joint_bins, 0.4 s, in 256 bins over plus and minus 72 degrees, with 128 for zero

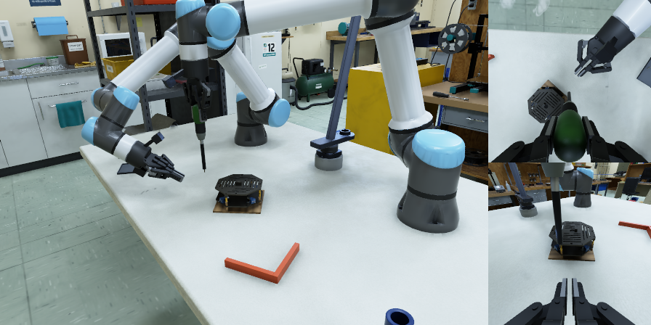R joints 5 39 81 71 55 27, 556 -101 849, -67 51 -54, 61 79 0, 6. L joints 37 17 80 98 89 39, 477 -60 1041, 0 -2 -100, 4 -100 2, 36. Camera 917 860 1295, -50 -78 -38, -83 55 -5

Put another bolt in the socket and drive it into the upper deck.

141 137 110 104 133 119 25 132 110 150 133 129 152 79
